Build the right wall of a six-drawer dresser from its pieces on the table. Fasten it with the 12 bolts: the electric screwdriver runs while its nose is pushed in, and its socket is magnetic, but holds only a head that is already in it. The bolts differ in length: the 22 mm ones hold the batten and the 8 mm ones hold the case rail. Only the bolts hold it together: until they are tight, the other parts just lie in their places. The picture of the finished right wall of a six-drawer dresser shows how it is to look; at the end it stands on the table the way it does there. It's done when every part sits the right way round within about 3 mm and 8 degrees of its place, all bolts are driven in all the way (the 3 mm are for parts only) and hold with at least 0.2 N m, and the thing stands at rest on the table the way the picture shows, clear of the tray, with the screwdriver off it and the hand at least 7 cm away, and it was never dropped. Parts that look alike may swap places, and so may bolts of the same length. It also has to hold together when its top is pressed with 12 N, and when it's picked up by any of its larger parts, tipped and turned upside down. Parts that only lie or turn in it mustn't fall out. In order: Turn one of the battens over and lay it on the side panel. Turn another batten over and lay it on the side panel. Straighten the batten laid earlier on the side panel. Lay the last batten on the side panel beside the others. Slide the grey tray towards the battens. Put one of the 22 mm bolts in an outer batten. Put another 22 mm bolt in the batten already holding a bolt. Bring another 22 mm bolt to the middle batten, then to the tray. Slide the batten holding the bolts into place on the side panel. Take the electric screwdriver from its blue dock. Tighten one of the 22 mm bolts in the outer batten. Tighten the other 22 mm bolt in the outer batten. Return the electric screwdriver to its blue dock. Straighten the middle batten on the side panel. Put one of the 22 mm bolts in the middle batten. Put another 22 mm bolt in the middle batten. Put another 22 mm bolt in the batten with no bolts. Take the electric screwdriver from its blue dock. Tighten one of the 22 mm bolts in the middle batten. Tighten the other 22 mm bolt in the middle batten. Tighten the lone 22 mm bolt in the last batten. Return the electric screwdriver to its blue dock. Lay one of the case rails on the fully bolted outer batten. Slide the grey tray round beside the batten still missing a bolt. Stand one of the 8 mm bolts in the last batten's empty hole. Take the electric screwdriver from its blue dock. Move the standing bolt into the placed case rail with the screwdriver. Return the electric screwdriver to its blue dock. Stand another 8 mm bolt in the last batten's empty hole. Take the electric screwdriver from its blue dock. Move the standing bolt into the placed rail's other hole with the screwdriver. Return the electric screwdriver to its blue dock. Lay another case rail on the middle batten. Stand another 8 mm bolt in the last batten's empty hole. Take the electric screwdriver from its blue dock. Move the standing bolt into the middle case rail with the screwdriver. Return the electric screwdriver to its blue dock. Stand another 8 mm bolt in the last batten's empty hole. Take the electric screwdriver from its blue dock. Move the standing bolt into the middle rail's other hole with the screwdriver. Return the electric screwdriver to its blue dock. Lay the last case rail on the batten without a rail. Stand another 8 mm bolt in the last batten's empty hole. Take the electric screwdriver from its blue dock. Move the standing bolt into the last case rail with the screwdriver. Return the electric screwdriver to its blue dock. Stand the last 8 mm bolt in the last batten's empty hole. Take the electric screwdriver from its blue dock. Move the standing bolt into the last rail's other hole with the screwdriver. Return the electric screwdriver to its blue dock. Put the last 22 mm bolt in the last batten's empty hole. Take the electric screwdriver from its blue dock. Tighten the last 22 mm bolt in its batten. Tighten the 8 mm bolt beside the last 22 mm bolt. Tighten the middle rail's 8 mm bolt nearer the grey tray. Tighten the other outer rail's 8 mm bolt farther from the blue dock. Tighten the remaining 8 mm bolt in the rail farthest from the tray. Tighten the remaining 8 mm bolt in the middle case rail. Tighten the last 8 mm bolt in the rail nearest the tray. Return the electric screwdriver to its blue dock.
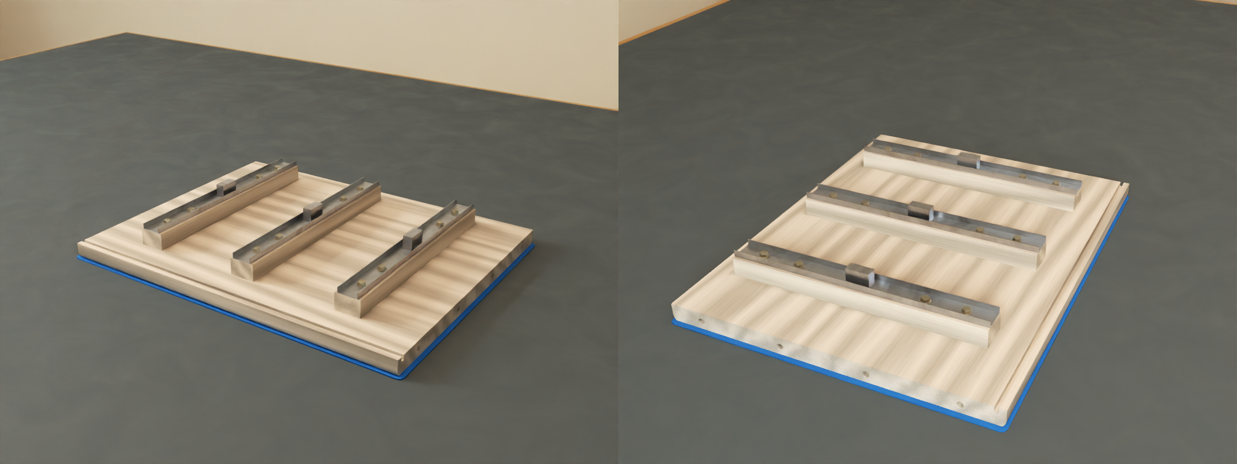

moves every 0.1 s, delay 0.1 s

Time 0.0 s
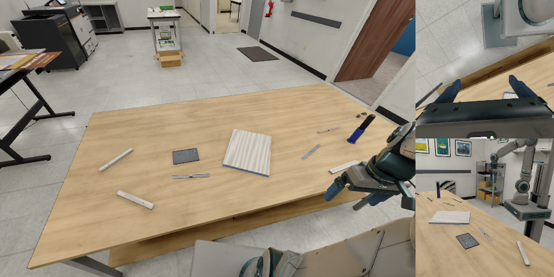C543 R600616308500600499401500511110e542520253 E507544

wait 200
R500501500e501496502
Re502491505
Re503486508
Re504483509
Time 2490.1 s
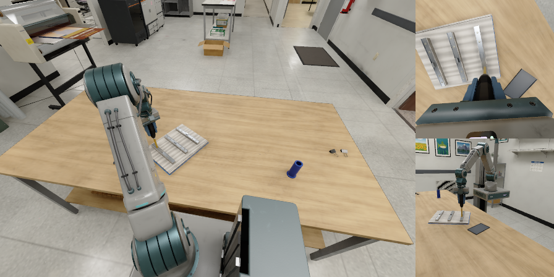C546 R423657408502600498426500433029e444550338 E420547

R499504499
hold
R500505500
R500505500499501501500
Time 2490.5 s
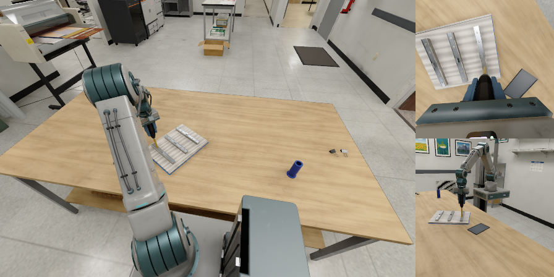C546 R423657408502600499425501434029e443550338 E420547

hold
hold
hold
hold
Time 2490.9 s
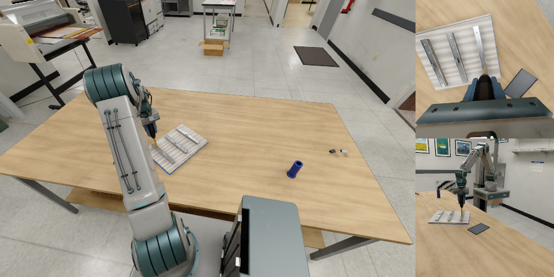C546 R423658408502600498425500434029e443551338 E420547

R499504499499501500500
R499505499
hold
R500504499500501501500
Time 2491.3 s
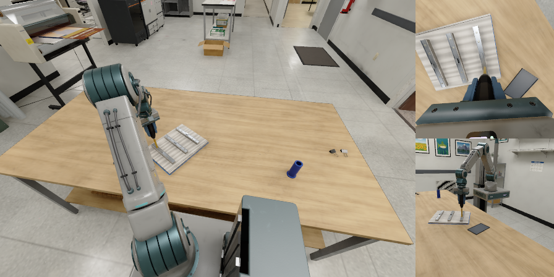C546 R423658408502600498424501435029e443551338 E420547

R500504499
R500504500499501501500
R500505500
hold
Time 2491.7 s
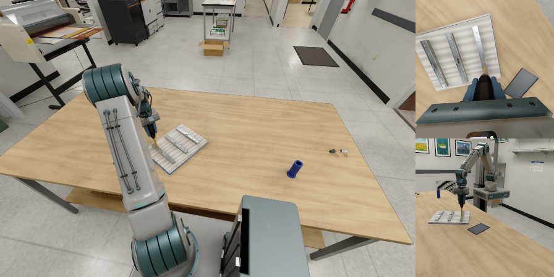C546 R424658408502600498424500436029e443551338 E420547

R499504499500501500500
hold
R500505499
R500505500499501501500
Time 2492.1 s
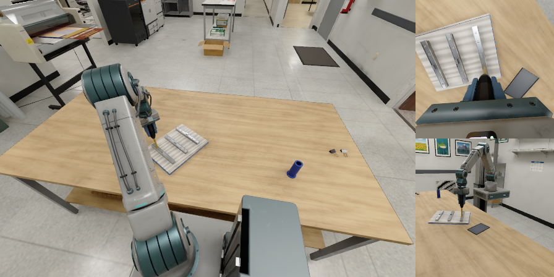C546 R423658408502600499423501436029e443551338 E420547

hold
hold
hold
R500505499499501501500
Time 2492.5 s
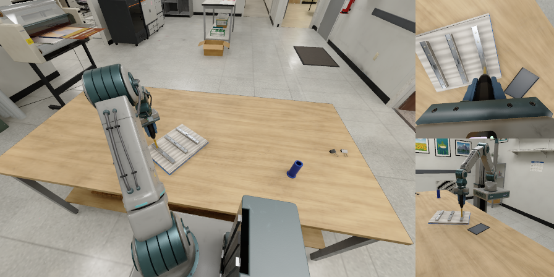C546 R423658408502600498423501437029e443551338 E420547

hold
hold
hold
R500504499499501500500
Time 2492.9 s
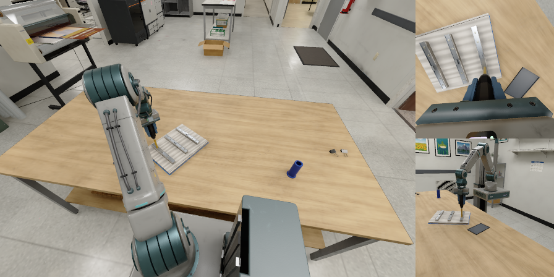C546 R423658408502600498422501437029e443551338 E420547

hold
R500505499499501501500
hold
R500505499499501501500
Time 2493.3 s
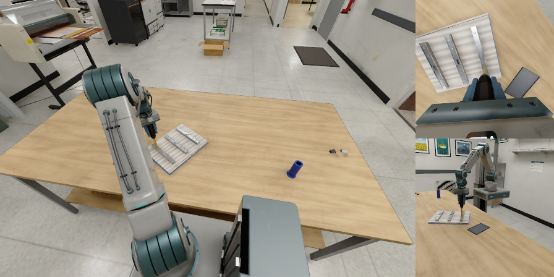C546 R423659408502600498421500438029e443551338 E420547

hold
hold
R499504499499501500500
hold
